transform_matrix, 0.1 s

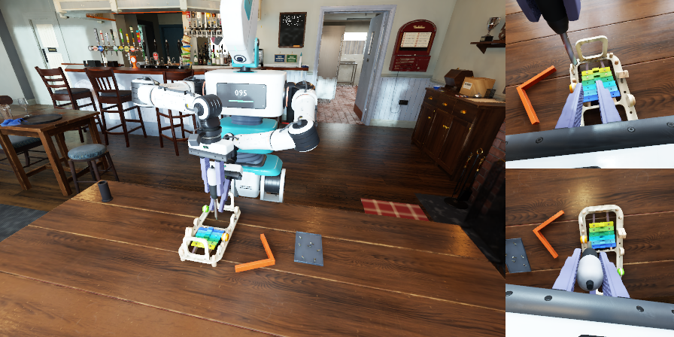R 488 -4 245, -1 0 -100, -24 -97 0, 34. L 429 -24 129, 69 -4 -72, -5 -100 0, 25. Base. Camera 1101 245 644, -88 -18 -45, -20 98 1
right matrix: 0.971 -0.241 -0.006 0.488 -0.241 -0.971 0.003 -0.004 -0.007 -0.001 -1.000 0.245; gripper: 0.034
left matrix: 0.723 -0.049 0.689 0.429 -0.033 -0.999 -0.036 -0.024 0.690 0.003 -0.724 0.129; gripper: 0.025
base: 0.000 0.000 0.000

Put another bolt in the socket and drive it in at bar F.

right matrix: 1.000 -0.029 -0.006 0.491 -0.029 -1.000 0.001 -0.013 -0.006 -0.001 -1.000 0.220; gripper: 0.024
left matrix: 0.764 -0.006 0.645 0.422 -0.005 -1.000 -0.003 -0.042 0.645 -0.001 -0.764 0.098
